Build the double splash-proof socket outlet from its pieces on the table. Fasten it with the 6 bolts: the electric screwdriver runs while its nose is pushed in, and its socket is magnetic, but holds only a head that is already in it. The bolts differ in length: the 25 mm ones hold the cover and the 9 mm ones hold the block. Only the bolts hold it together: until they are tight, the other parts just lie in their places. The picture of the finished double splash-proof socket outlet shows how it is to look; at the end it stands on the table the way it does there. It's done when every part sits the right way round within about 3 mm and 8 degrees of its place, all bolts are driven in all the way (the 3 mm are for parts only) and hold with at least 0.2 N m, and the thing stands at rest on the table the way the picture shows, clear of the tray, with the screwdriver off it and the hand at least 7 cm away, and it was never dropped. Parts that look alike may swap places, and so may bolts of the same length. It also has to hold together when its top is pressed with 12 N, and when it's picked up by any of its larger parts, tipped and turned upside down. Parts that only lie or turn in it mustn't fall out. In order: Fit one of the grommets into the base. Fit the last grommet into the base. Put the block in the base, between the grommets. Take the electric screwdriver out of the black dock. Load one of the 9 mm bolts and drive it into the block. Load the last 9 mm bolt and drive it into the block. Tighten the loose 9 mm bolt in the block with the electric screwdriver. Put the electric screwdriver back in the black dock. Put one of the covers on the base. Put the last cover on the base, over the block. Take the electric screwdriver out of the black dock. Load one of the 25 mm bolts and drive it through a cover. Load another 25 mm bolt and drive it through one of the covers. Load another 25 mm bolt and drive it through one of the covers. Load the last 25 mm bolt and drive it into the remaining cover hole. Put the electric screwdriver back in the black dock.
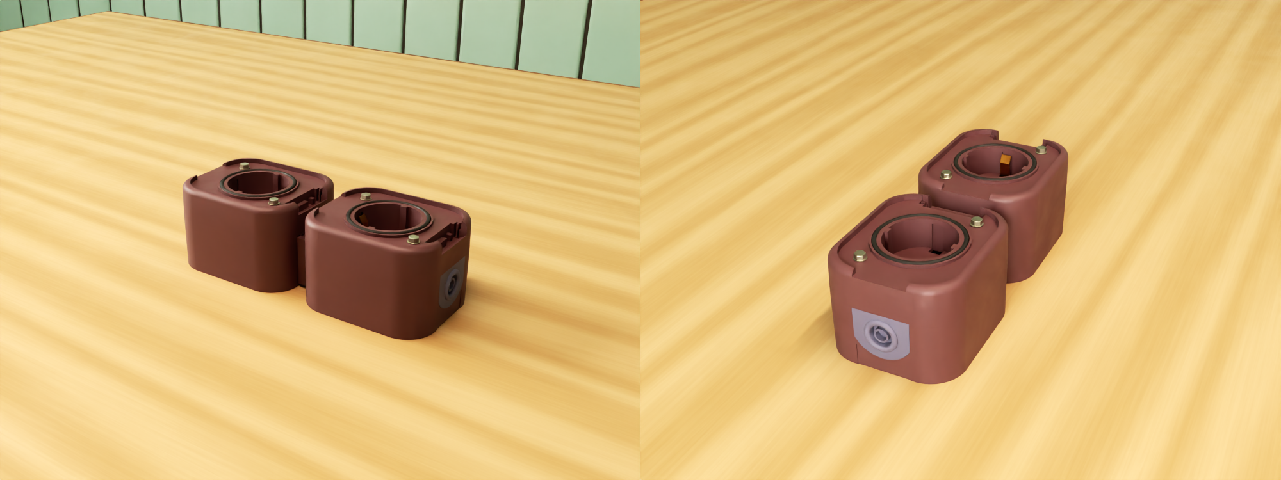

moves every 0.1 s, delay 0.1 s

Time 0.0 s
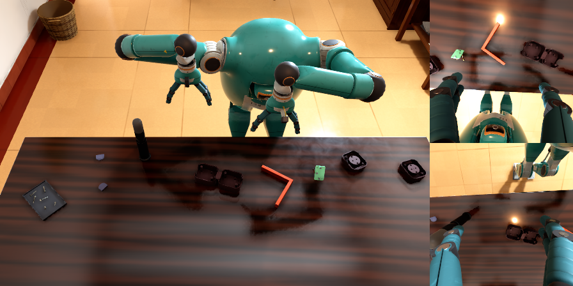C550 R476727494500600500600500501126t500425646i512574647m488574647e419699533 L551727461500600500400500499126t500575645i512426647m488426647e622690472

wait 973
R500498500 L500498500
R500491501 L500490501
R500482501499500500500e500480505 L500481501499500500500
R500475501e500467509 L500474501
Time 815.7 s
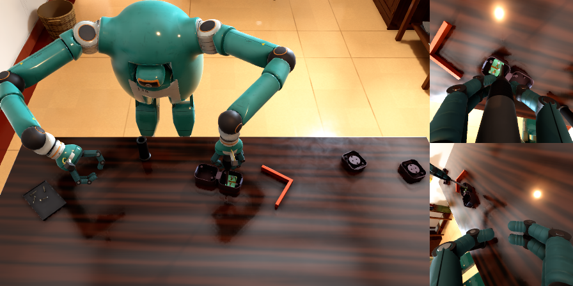C550 R401754432569572495440553440020t500481629i512518631m488518631e319712497 L511753441500600507402502482024t500522645i512483645m488479646e554685497

hold
hold
hold
hold
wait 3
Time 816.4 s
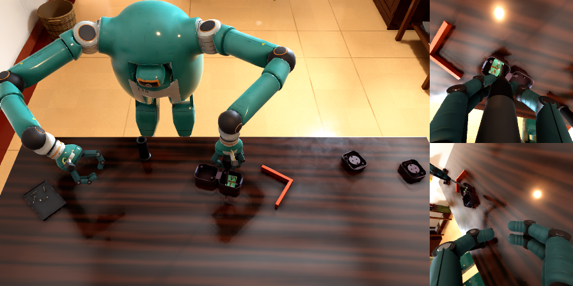C550 R401754432569572495440553440020t500481629i512518631m488518631e319712497 L511753441500600507402502482024t500522645i512483645m488479646e554685497

hold
hold
hold
hold
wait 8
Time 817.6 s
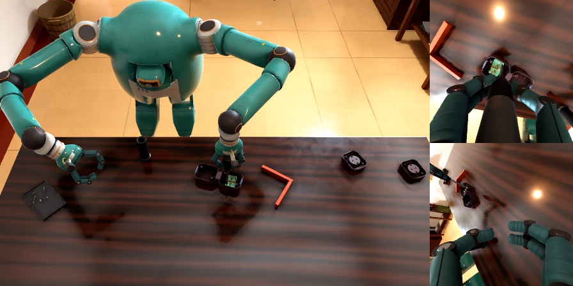C550 R401754432569572495440553440020t500481629i512518631m488518631e319712497 L511753441500600507402502482024t500522645i512483645m488479646e554685497

hold
hold
hold
hold
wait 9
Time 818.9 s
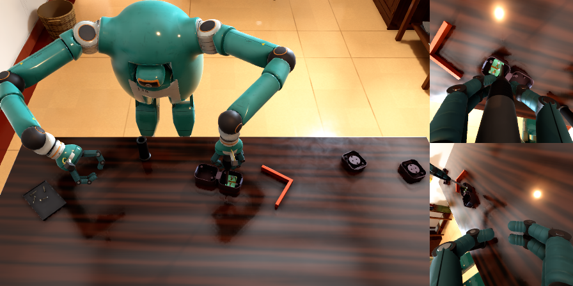C550 R401754432569572495440553440020t500481629i512518631m488518631e319712497 L511753441500600507402502482024t500522645i512483645m488479646e554685497

hold
hold
hold
hold
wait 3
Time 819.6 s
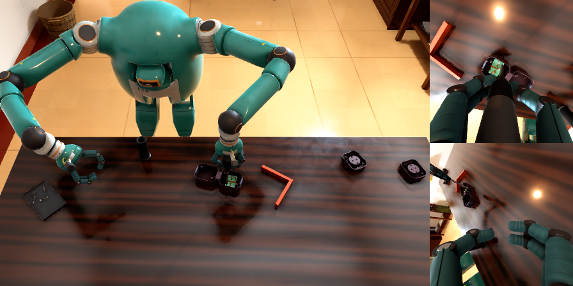C550 R401754432569572495440553440020t500481629i512518631m488518631e319712497 L511753441500600507402502482024t500522645i512483645m488479646e554685497

hold
hold
hold
hold
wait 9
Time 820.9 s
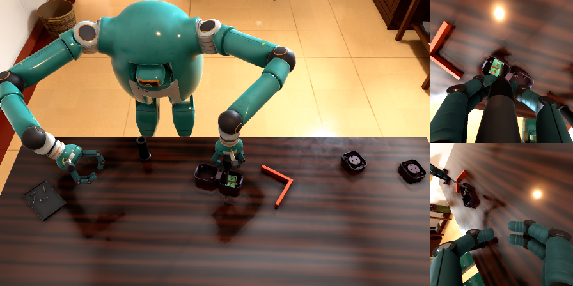C550 R401754432569572495440553440020t500481629i512518631m488518631e319712497 L511753441500600507402502482024t500522645i512483645m488479646e554685497

hold
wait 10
Li500512495
hold
hold
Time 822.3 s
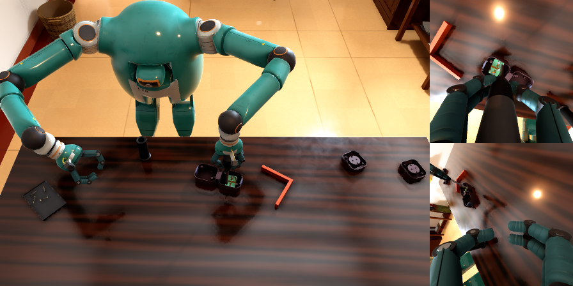C550 R401754432569572495440553440020t500481629i512518631m488518631e319712497 L511753441500600507402502482024t500522645i512483645m488479646e554685497

hold
hold
hold
hold
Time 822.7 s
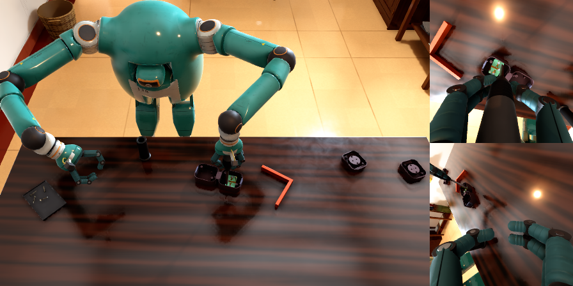C550 R401754432569572495440553440020t500481629i512518631m488518631e319712497 L511753441500600507402502482024t500522645i512483645m488479646e554685497

hold
hold
hold
hold
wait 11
